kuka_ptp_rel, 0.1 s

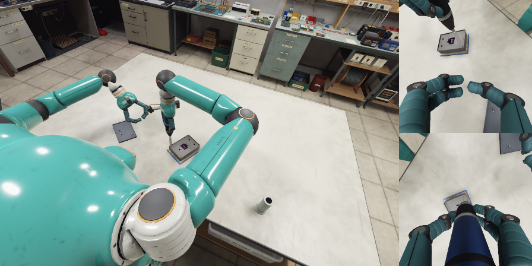R joints 95 38 -70 99 88 -90 36, 443 -14 948, 3 2 -100, 71 71 3, 27, tips 0 -23 145, 12 21 145, -12 21 146. L joints 47 52 -25 101 92 -80 10, 464 147 897, -1 -63 -78, -86 40 -32, 6, tips 0 12 130, 12 -11 131, -12 -11 131. Torso joints 466. Base. Camera -33 -307 1530, 64 20 -74, 38 -92 8

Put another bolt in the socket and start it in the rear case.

R: GRIP(12.1)
L: PTP_REL {A1 0.70, A2 0.38, A3 -1.03, A4 0.42, A5 -1.33, A6 -0.95, A7 -6.29}
L: GRIP(4.9)
